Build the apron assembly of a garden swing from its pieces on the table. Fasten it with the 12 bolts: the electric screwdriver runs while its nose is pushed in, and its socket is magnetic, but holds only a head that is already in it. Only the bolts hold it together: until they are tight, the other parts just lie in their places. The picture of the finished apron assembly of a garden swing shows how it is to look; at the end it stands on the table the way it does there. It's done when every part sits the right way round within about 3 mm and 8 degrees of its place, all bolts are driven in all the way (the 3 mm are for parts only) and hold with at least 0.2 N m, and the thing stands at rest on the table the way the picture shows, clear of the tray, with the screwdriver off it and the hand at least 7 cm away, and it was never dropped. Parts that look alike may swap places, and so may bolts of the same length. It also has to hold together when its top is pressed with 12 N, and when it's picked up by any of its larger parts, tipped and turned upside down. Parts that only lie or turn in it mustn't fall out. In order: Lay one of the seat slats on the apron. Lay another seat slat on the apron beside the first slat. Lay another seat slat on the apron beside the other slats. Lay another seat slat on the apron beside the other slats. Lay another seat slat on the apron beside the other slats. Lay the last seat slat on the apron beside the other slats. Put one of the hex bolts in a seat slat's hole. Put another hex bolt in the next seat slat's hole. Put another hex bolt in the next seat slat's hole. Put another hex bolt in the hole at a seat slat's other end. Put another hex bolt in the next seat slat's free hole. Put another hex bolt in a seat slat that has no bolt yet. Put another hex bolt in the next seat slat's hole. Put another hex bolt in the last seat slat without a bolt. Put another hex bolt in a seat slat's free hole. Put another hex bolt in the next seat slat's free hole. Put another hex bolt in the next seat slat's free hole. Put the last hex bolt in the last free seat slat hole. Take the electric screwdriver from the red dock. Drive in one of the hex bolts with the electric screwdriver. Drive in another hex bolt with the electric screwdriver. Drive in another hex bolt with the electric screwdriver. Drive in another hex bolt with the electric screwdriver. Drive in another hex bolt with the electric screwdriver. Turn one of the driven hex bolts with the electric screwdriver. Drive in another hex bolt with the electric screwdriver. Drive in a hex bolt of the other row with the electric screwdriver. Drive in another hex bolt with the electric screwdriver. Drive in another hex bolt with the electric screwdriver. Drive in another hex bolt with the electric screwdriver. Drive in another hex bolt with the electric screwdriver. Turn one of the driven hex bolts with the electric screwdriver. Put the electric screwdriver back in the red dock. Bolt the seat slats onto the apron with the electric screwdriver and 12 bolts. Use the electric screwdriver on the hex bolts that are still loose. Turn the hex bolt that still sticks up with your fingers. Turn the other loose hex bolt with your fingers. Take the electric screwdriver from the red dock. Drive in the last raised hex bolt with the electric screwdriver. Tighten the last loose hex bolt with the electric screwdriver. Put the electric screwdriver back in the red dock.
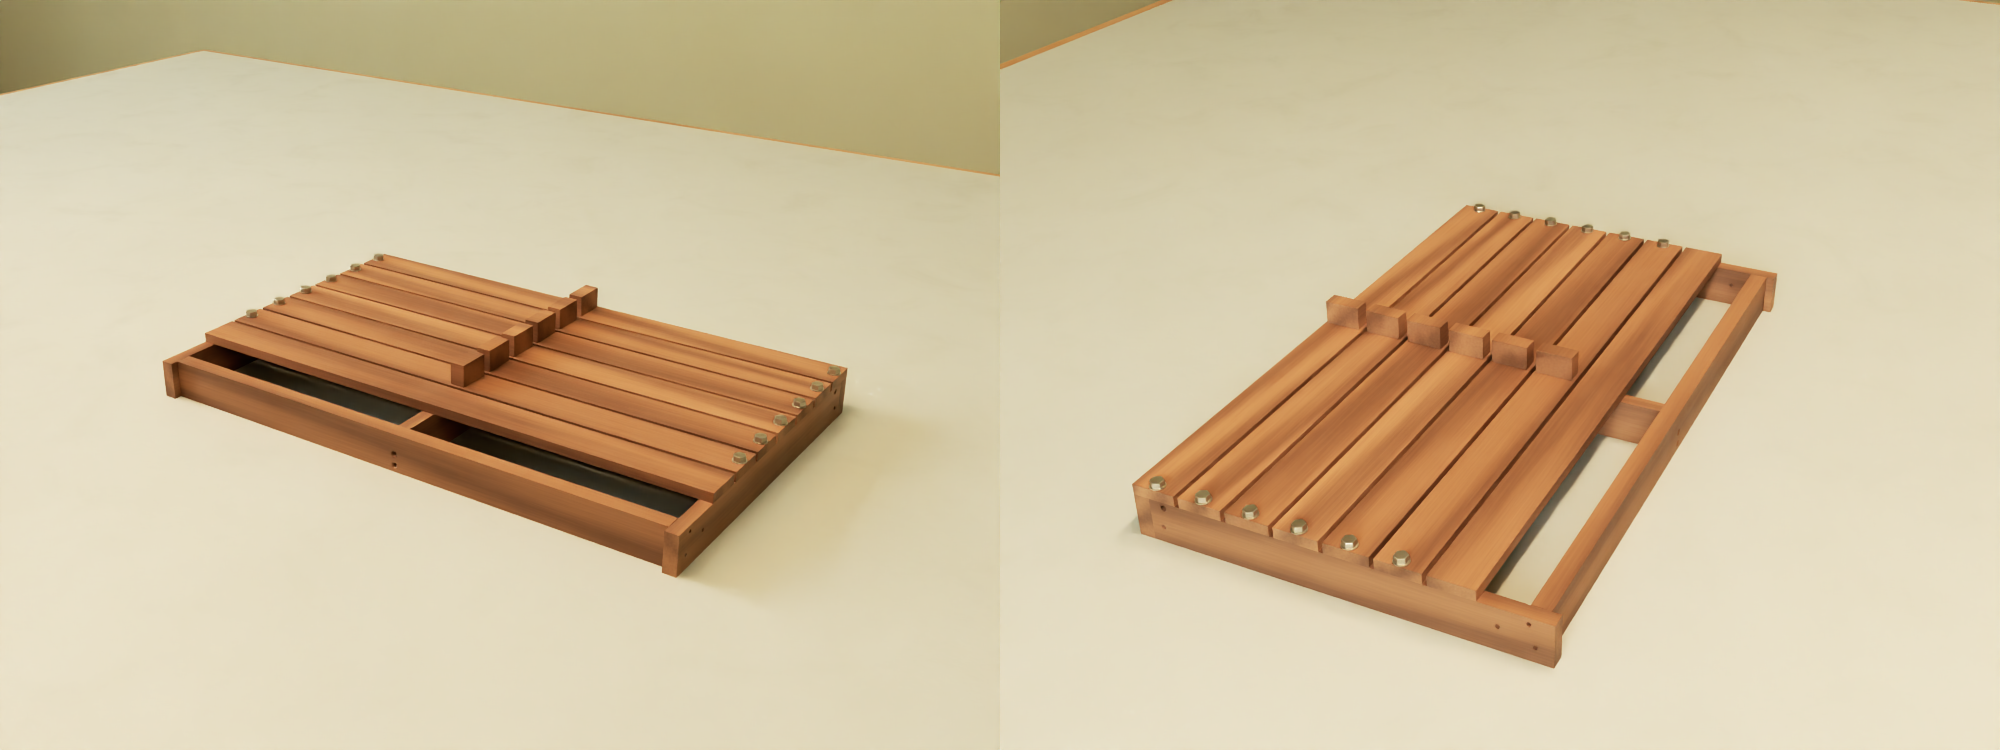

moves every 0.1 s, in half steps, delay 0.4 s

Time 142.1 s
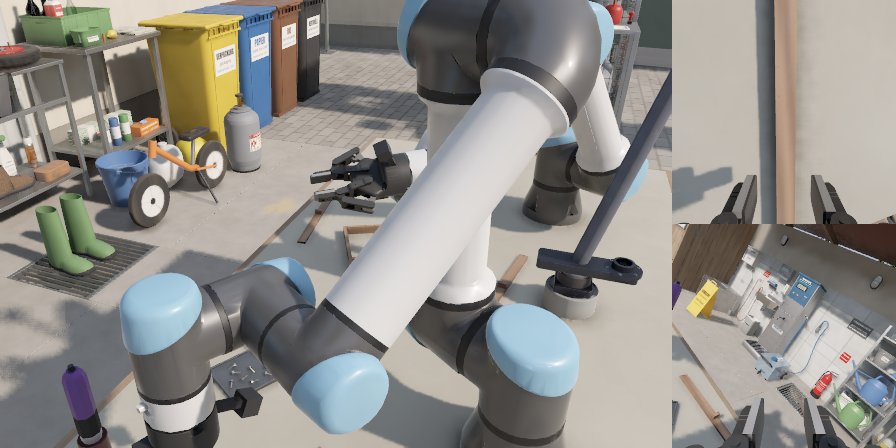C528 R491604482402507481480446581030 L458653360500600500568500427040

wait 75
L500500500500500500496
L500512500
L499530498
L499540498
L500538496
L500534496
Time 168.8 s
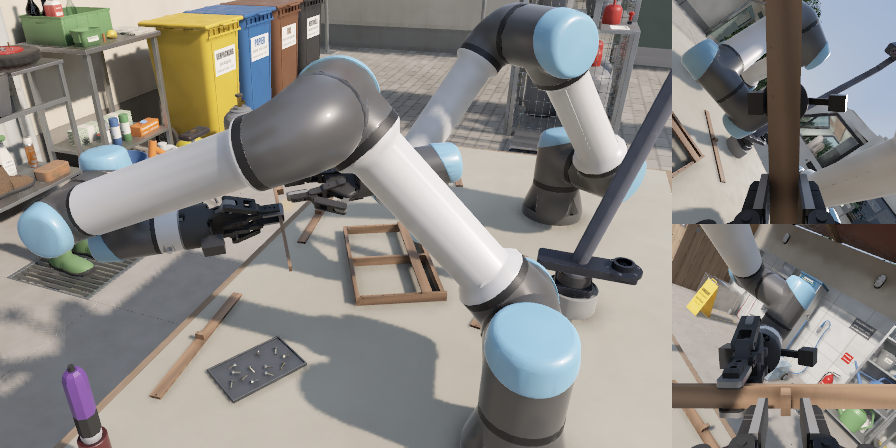C528 R478604480402508480479445581024 L473611470598493519505417445019

hold
L500500500
hold
hold
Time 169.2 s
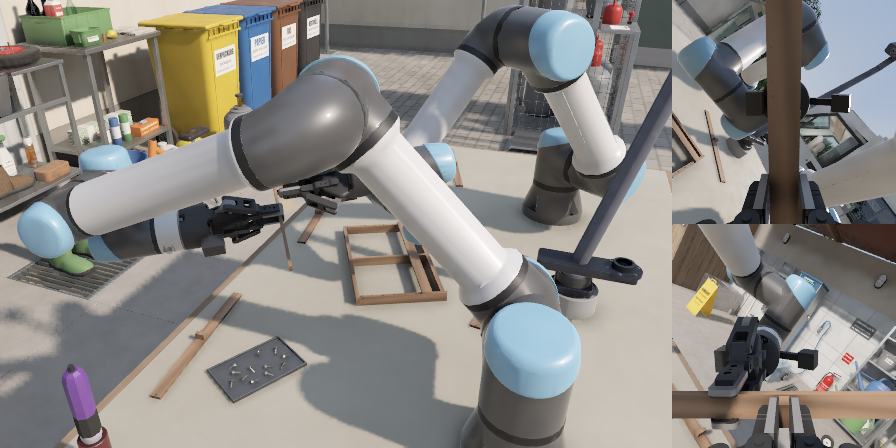C528 R476604480402508480479445581007 L473611470598493519505417445019

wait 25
L500500500500500500521
hold
hold
hold
L495500498
L485500497
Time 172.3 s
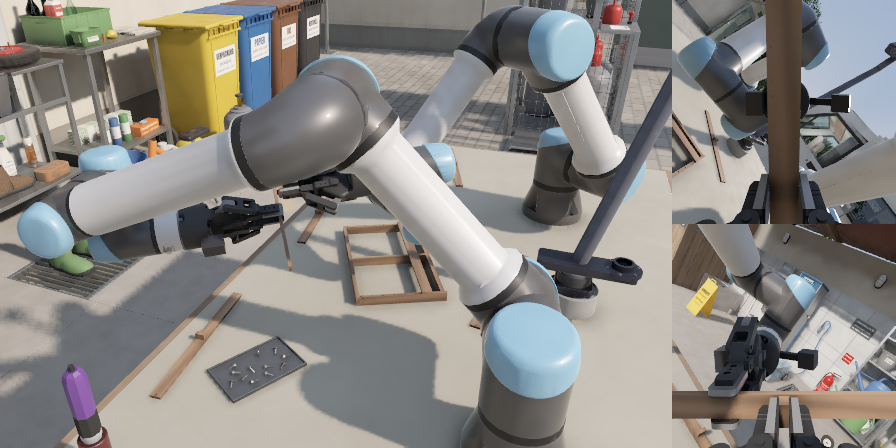C528 R476604480402508480479445581007 L473611470598493519505417445042

L472502495
L457504492
L449506489
L447504490
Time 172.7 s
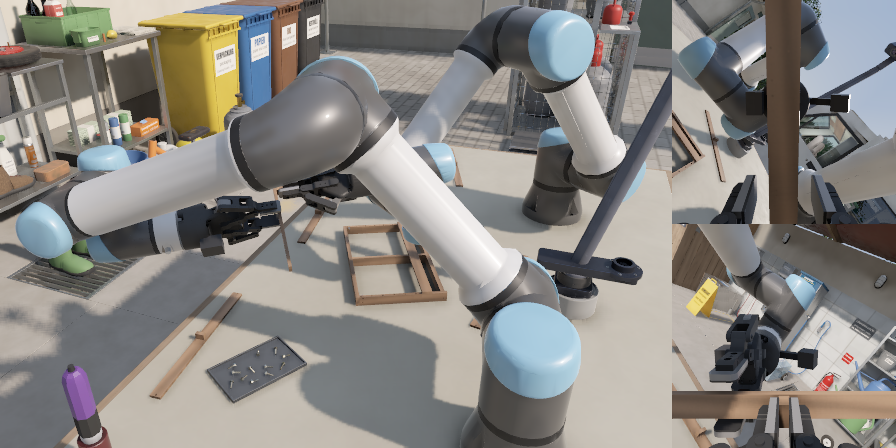C528 R476604480402508480479445581007 L471611469598493519505417445040

L457502492
L477502496
hold
hold
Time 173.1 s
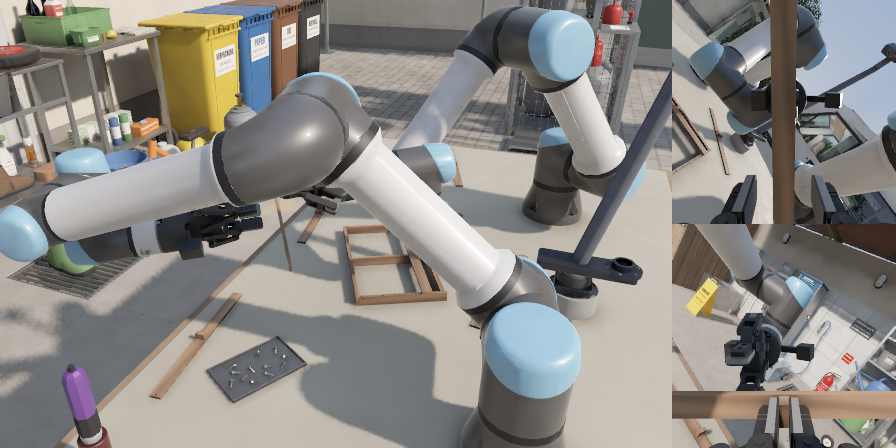C528 R476604480402508480479445581007 L461612467598494519505417445040

hold
hold
hold
hold
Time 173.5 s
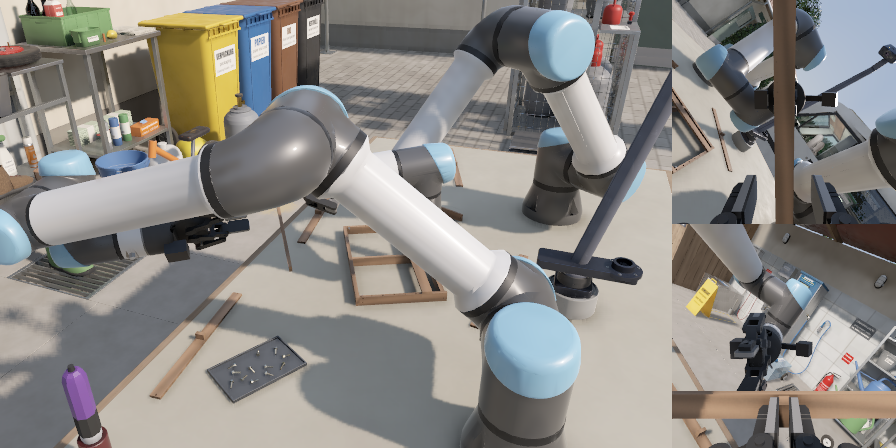C528 R476604480402508480479445581007 L458612467598493519505417445040

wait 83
R507502505 L494502497
R528502514 L477508495503504505500
R547508527499502494500 L466516491506508511500
R559518541498506483500 L474520494511514519500
R560528547495510475500 L484522495516520525500
R551530543496512468500 L489520497517522527500
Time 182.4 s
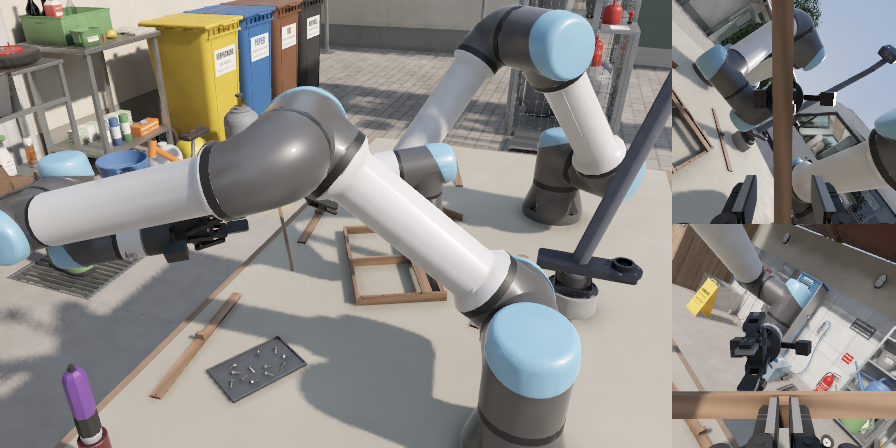C528 R479604482402508480479445581007 L456613466598495518506417444040

R543532538496514463500 L488522495517520527500
R542530534496514463500 L488520495517520527500
R542530534496514463500 L487522493515522528500
R540528535496512463500 L488522495515520528500
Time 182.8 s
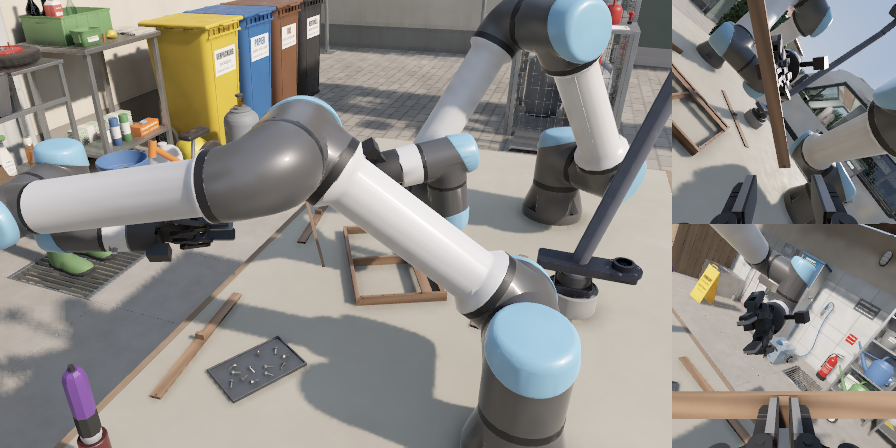C528 R491610491404523485476451584007 L451617465599510506511425435040

R540528535496512463500 L489520497516520530490
R540530535496514463500 L488522495516522530500
R540530535496514463500 L486522496516522530500
R540532535496512463500 L488524495516520530500
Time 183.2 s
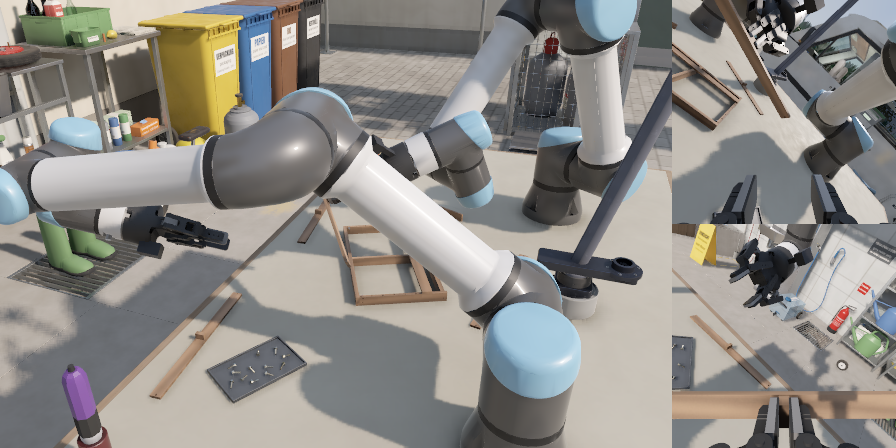C528 R500616498412546493473461588007 L448622464595529494515436424040

R542534534494512464500 L491520496516520530500
R543536533494514464500 L489520497516520530500
R542536532496514463500 L487520498516520530500
R539534529496512463500 L486520496516520530500
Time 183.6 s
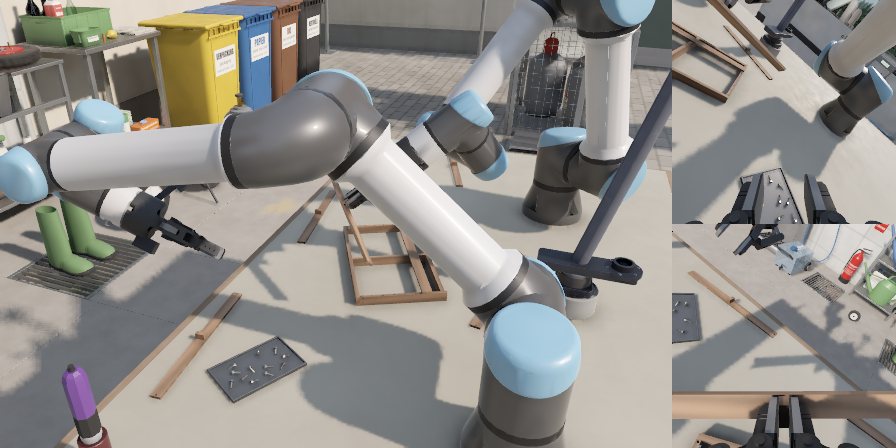C528 R509623506426567499473471592007 L446627463585550485514450415030

R538532532494512464500 L489518497518520529500
R538530532494512464500 L488518495518520529500
R541530532496514463500 L488520495516520530500
R541532532496514463500 L486520496516522530500
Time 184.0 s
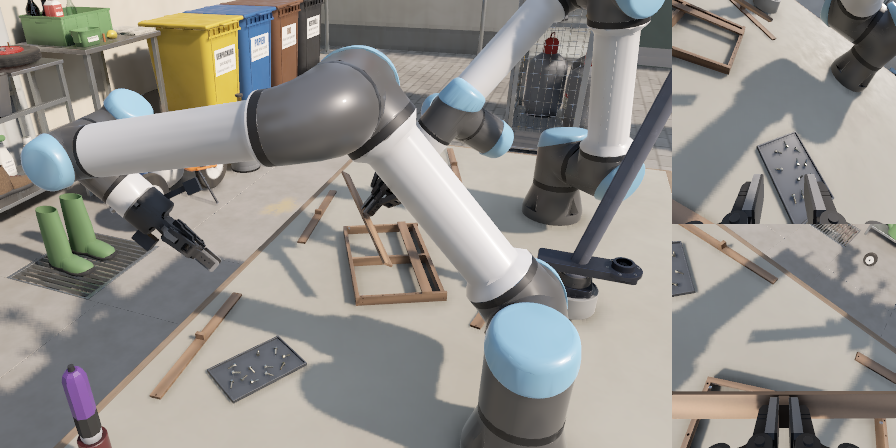C528 R518631513446584502476482595007 L443632462570568480510463408030

R538534532494512464500 L486518496516520530500
R537534530494512464500 L486518496516520530500
R534540529495512466500 L486520496516520530500
R531554527496512468500 L487520498516520530500
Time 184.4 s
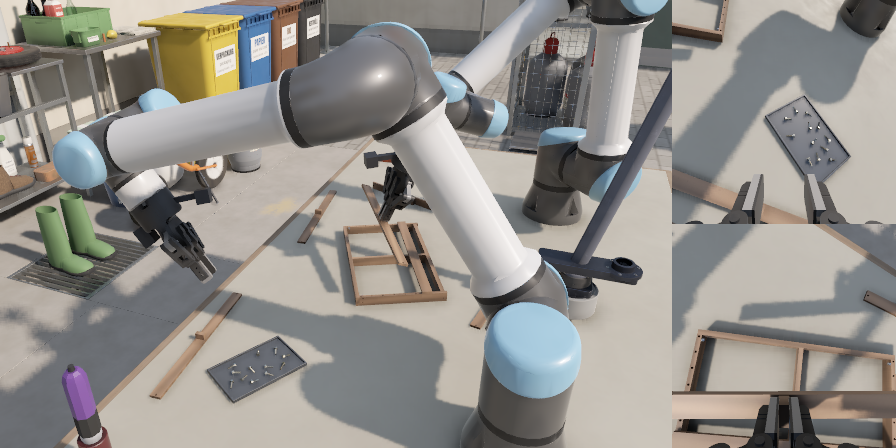C528 R527638520470595503482491598007 L440636461552583481501477403030

R522560520497508474500 L489518497518520529500
R515554510499504487500 L492518498518520529500
R505540502 L493522499516520530500
R502520499500500500500 L493526499516520530500
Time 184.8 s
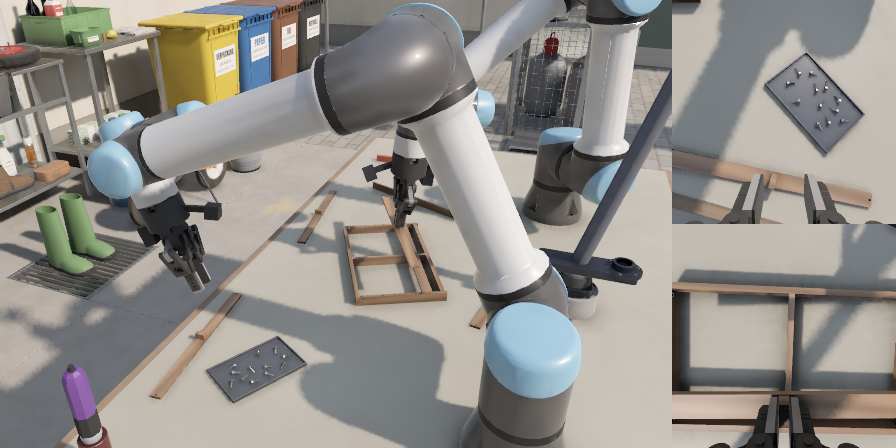C528 R534647526495600501490499600007 L437641460530594486490488401030

R500506500 L494530501516518525500
L495540503511510517500
L496540502505504509500
L498524501502502504500
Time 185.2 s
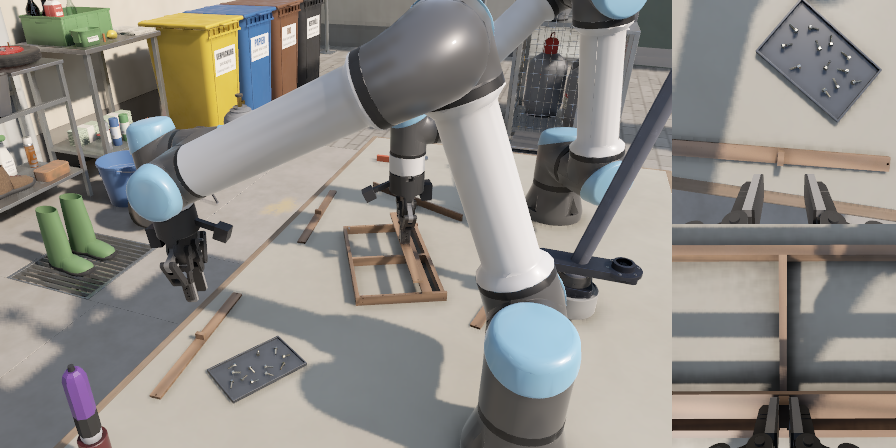C528 R537656528501600500492500600007 L435645460509599495476497403030

hold
L500500500
L502502499
hold
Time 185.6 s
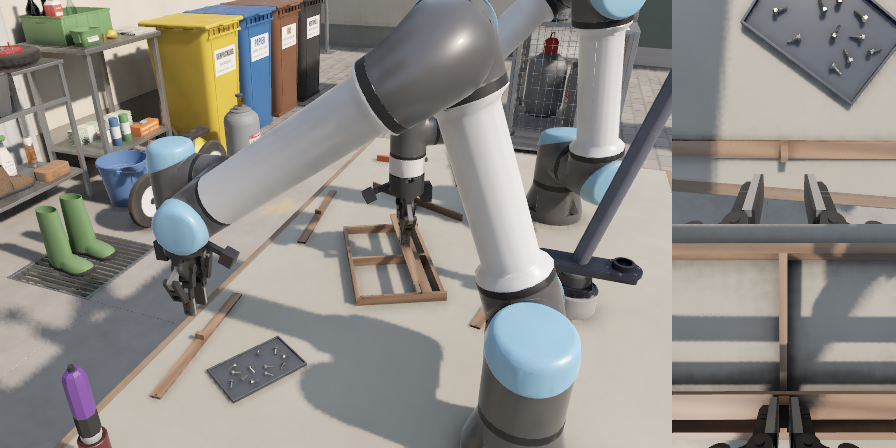C528 R536656528501600500492500600007 L434652460500600500471500404030

hold
hold
hold
hold
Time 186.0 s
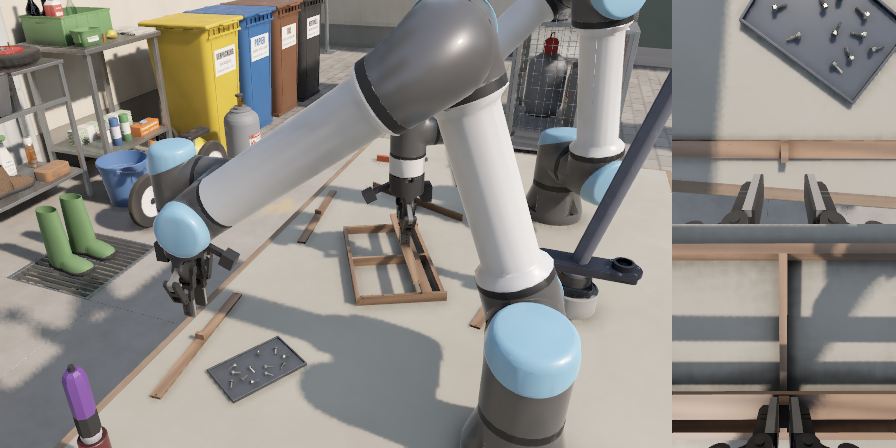C528 R536656528501600500492500600007 L434652460500600500471500404030

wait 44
R499506498
R497514499
R497516499499500503500
R497514499
R497512499
R500510500
R500506500
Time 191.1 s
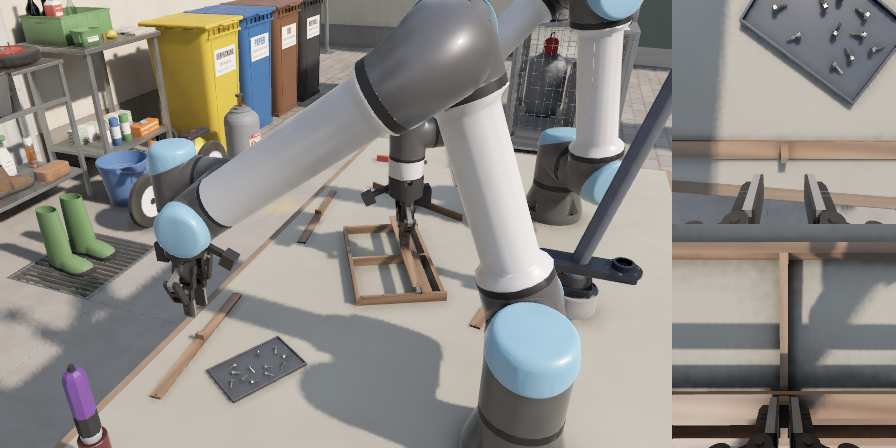C528 R536659527501600500492500600007 L434652460500600500471500404030

R500502500
hold
hold
hold
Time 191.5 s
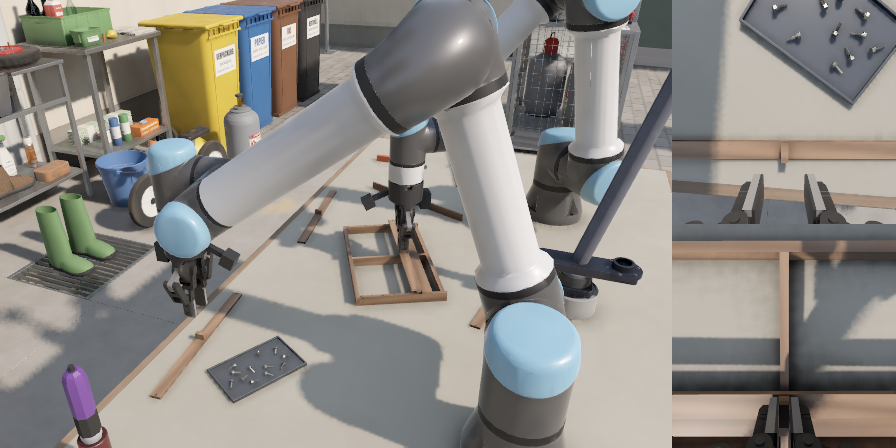C528 R536661527500600500492500600007 L434652460500600500471500404030

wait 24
R500502500
R500506500
R500508500
R500506500
R500504500
R500502500500500500515
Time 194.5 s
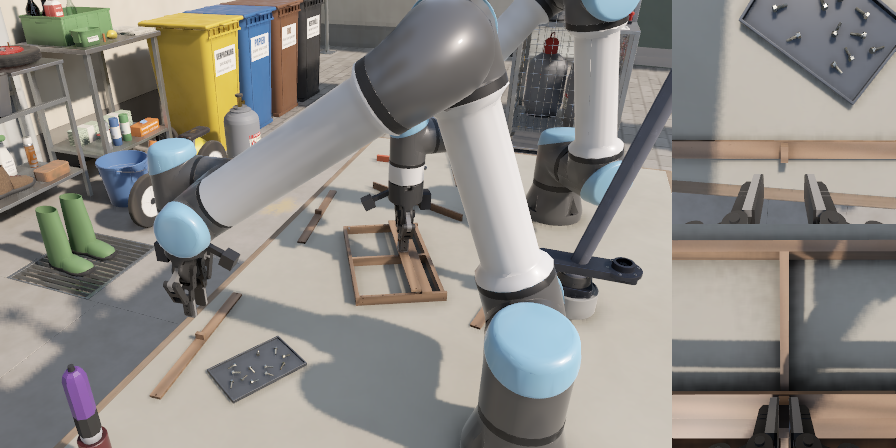C528 R536661527500600500492500600007 L434652460500600500471500404030

R500502500500500500513
hold
hold
hold
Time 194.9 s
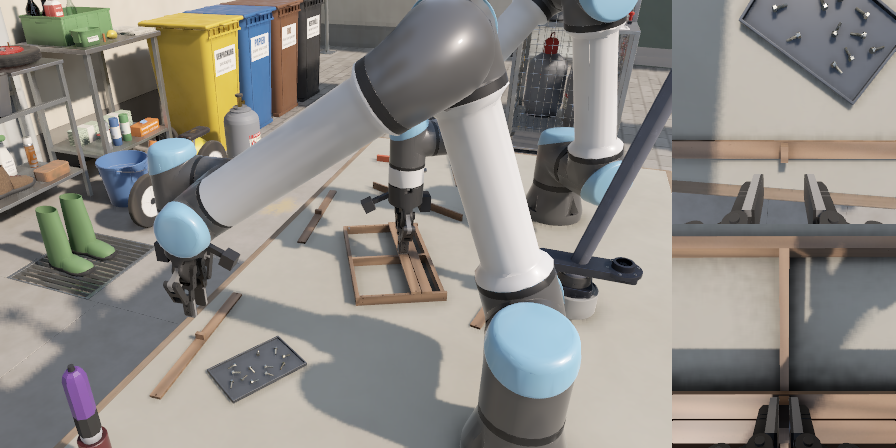C528 R536662527500600500492500600015 L434652460500600500471500404030

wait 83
R500496500
R498476501
R501452506
R513442532
R526446561
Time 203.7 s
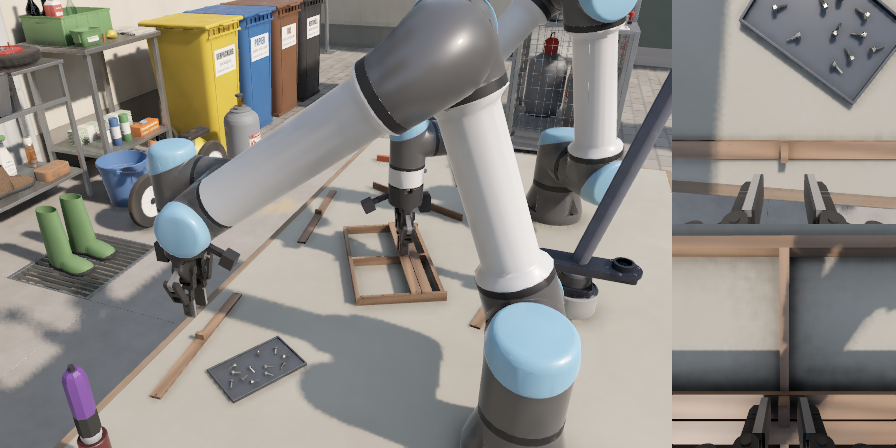C528 R536662527500600500492500600020 L434652460500600500471500404030

R535458581500502500500
R539468593502504499500
R539476600501504497500
R536482599501504497500
